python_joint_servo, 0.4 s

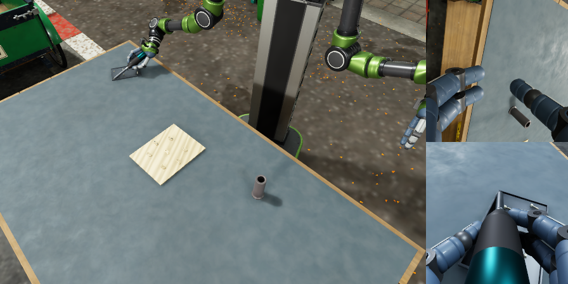R joints 95 10 60 58 -96 -17, 244 -674 54, 76 -47 -44, -44 -88 19, 20, tips 0 -19 144, 12 19 146, -12 16 146. L joints 68 1 112 70 -86 114, 400 541 258, 54 -8 -84, 82 -16 55, 26, tips 0 22 146, 12 -21 147, -12 -21 147. Torso joints 699. Base. Camera 1194 251 992, -56 -28 -78, -44 90 0
right.servo_j([1.661, 0.174, 1.050, 1.011, -1.681, -0.300])
right.gripper.move(0.020)
right.move_thumb(0.000, -0.019, 0.144)
right.move_index(0.012, 0.019, 0.146)
right.move_middle(-0.012, 0.016, 0.146)
left.servo_j([1.191, 0.024, 1.948, 1.222, -1.499, 1.996])
left.gripper.move(0.026)
left.move_thumb(0.000, 0.022, 0.146)
left.move_index(0.012, -0.021, 0.147)
left.move_middle(-0.012, -0.021, 0.147)
torso.move(0.699)
base.move(0.000, 0.000, 0.000)

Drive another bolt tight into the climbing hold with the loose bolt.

right.servo_j([1.703, 0.218, 0.827, 1.461, -1.712, 0.148])
right.gripper.move(0.005)
right.move_thumb(0.000, 0.001, 0.137)
right.move_index(0.012, 0.001, 0.138)
right.move_middle(-0.012, 0.000, 0.139)
left.move_index(0.012, -0.020, 0.147)
